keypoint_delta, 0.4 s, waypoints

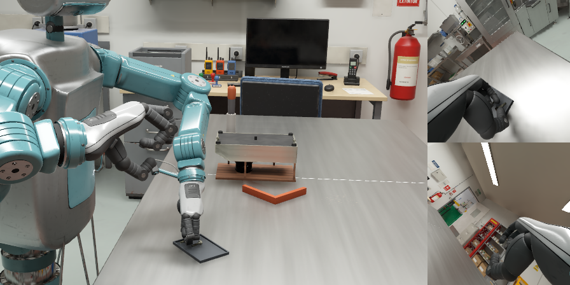R -67 231 770, 66 64 39, 54 -77 33, 15, tips 17 26 106, 17 68 108, 7 44 74. L -54 559 1168, -5 100 -1, -23 0 97, 4, tips 17 -33 106, 18 -61 108, 6 -43 74. Base. Camera 1323, 0 26 96, 100 -2 0

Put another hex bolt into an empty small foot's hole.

R500500500498504498503497501t500500501i500501500m500500500 L501504489503499507496499497t500501500i500500500m500500500
